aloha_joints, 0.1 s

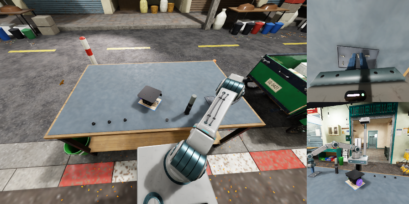R joints 45 69 -4 50 5 63 -152, 533 -498 38, -1 3 -100, -97 -23 0, 11. Torso joints 507. Base. Camera -1 142 752, 62 -6 -78, -10 -99 0
[0.791, 1.209, -0.064, 0.864, 0.085, 1.101, -2.652, 0.10, 0.507, 0.000, 0.000, 0.000]

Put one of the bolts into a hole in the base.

[0.792, 1.219, -0.061, 0.862, 0.082, 1.094, -2.660, 0.10, 0.507, 0.000, 0.000, 0.000]
